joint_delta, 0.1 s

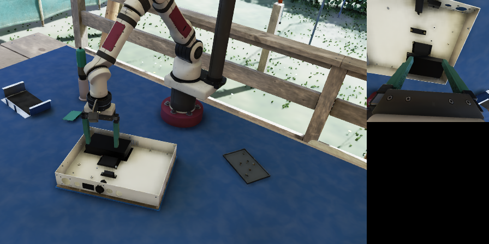R joints 7 34 104 -12 49 133, 396 -49 89, -1 0 -100, 46 -89 0, 78. Camera 969 546 768, -71 -39 -58, -54 84 9

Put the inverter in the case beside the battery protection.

R498513505506473571500
